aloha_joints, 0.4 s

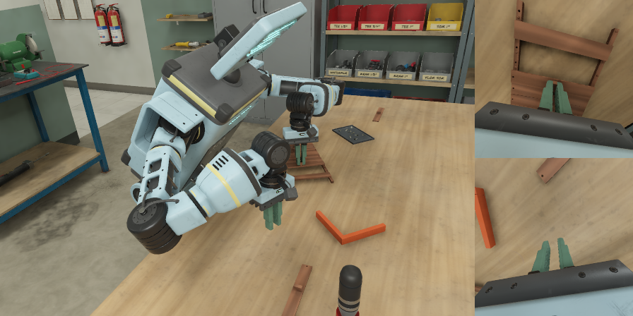R joints 94 64 -42 124 -91 112 79, 430 -331 66, 0 0 -100, -42 -91 0, 17. L joints 115 28 -78 130 84 -99 41, 374 66 28, 4 -6 -100, -86 -50 0, 7. Torso joints 250. Base. Camera 734 -1055 674, -42 78 -47, 90 44 -7
[2.015, 0.483, -1.353, 2.268, 1.473, -1.721, 0.710, 0.06, 1.645, 1.124, -0.742, 2.171, -1.587, 1.958, 1.380, 0.15, 0.250, 0.000, 0.000, 0.000]

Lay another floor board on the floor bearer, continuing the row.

[2.079, 0.448, -1.425, 2.220, 1.526, -1.714, 0.717, 0.00, 1.650, 1.123, -0.740, 2.170, -1.584, 1.962, 1.381, 0.15, 0.249, 0.000, 0.000, 0.000]
